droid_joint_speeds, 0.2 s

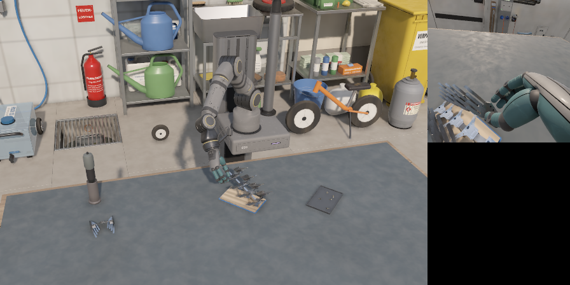R joints 52 32 16 89 40 35 -23, 544 -242 872, 23 51 -83, 83 -55 -10, 18, tips 13 24 104, 18 54 105, 4 55 105. Torso joints 429. Base. Camera 1837 -656 1843, -82 23 -52, 26 97 1

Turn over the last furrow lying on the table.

[0.03, -0.06, -0.07, -0.14, -0.07, 0.22, 0.10, 0.78, 0.000, 0.000, 0.000, 0.000, 0.000, 0.000, 0.000, 0.000, 0.000, 0.000, 0.000, 0.000, 0.00]
